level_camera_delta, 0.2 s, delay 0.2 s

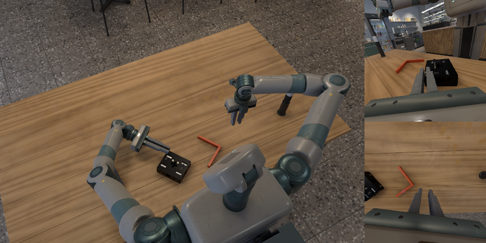R 261 1227 839, 0 100 0, 96 0 28, 21. L -64 1339 749, 92 22 -33, -34 0 -94, 8. Base. Camera 1403, 1 83 56, 100 -1 0

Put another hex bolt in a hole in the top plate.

R500500500500500500500 L500500500501500500515 B500500500
